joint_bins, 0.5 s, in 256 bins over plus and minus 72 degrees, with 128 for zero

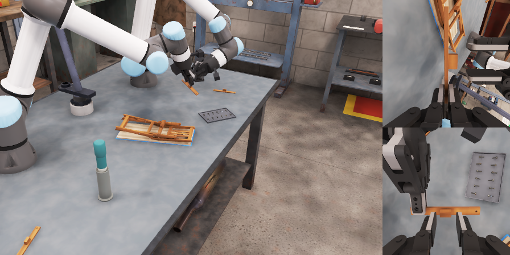R joints 40 25 95 141 67 -16, 442 201 181, 0 50 -87, 86 -43 -25, 28. L joints -19 12 115 68 57 -55, 413 259 156, -50 -75 -43, 0 -50 86, 4. Camera 1077 -1068 772, -38 78 -51, 89 45 3

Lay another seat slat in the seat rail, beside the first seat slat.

128 129 128 129 128 128 83 128 128 128 128 128 128 0
